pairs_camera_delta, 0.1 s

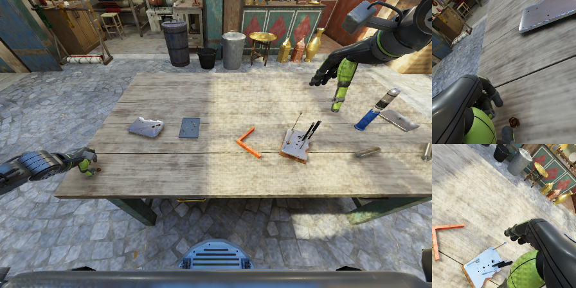R 280 -131 396, 0 64 77, 0 -77 64, 96, tips 15 -12 123, 21 106 124, 4 106 125, -13 107 122, -28 104 102. L -492 92 626, -2 60 80, 31 76 -57, 19, tips 17 -23 107, 17 -70 108, 7 -44 74, -10 -40 66, -21 -39 59. Base. Head 0 50. Camera 561, 0 -64 -77

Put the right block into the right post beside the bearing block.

R: position x=+0 y=+0 z=+0 thumb thumb_x=+0 thumb_y=+0 thumb_z=+0 index index_x=+0 index_y=+0 index_z=+0 middle middle_x=+0 middle_y=+0 middle_z=+0 ring ring_x=+0 ring_y=+0 ring_z=+0 little little_x=+0 little_y=+0 little_z=+0 | L: position x=+4 y=+12 z=+6 rotation rx=+0.0 ry=+1.4 rz=+1.7 grip=-2 thumb thumb_x=+0 thumb_y=-1 thumb_z=-1 index index_x=+0 index_y=+3 index_z=-1 middle middle_x=+0 middle_y=+0 middle_z=+0 ring ring_x=+0 ring_y=+0 ring_z=+0 little little_x=-1 little_y=+0 little_z=+0 | base forward=+0 left=+0 turn_left=+0.0
